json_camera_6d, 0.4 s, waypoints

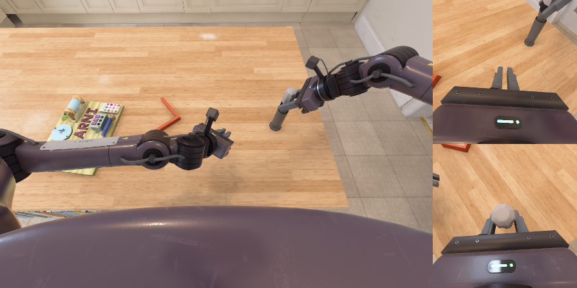R 231 -139 655, -52 10 85, 50 -77 40, 36. L 28 -34 627, 44 -26 86, 82 51 -26, 9. Base. Head 0 62. Camera 655, 0 -47 -89
{"right": {"position": [0.231, -0.139, 0.655], "rotation": [-0.694, -0.630, -0.350, 0.498, -0.770, 0.399], "gripper": 0.036}, "left": {"position": [0.028, -0.034, 0.627], "rotation": [0.374, -0.820, -0.433, 0.818, 0.512, -0.264], "gripper": 0.009}, "base": [0.000, 0.000, 0.000], "head": [-0.001, 1.082]}

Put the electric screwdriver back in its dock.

{"right": {"position": [0.232, -0.137, 0.654], "rotation": [-0.692, -0.634, -0.345, 0.498, -0.765, 0.408], "gripper": 0.062}, "left": {"position": [0.028, -0.034, 0.627], "rotation": [0.373, -0.820, -0.433, 0.817, 0.512, -0.265], "gripper": 0.010}, "base": [0.000, 0.000, 0.000], "head": [0.000, 1.080]}
